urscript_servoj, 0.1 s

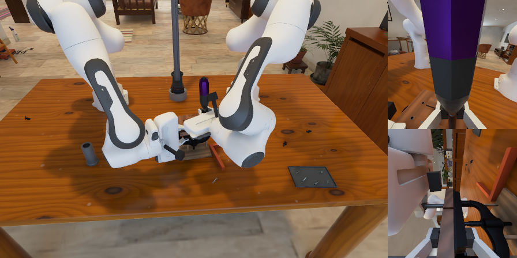R joints 3 41 19 116 79 81 -64, 479 24 133, -40 92 0, 0 0 -100, 34. L joints -6 42 25 101 36 112 41, 444 94 206, -93 -38 -3, -38 92 10, 11. Camera 1118 3 669, -78 6 -63, 7 100 1
servoj([0.0509, 0.7212, 0.3388, 2.0250, 1.3875, 1.4078, -1.1165]) # right
rq_move(148) # right
servoj([-0.1015, 0.7336, 0.4277, 1.7641, 0.6267, 1.9571, 0.7205]) # left
rq_move(221) # left

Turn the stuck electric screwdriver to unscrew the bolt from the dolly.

servoj([0.0518, 0.7214, 0.3394, 2.0244, 1.3870, 1.4085, -1.1170]) # right
rq_move(255) # right
servoj([-0.1244, 0.6977, 0.4212, 1.8237, 0.6852, 1.9023, 0.7078]) # left
rq_move(255) # left
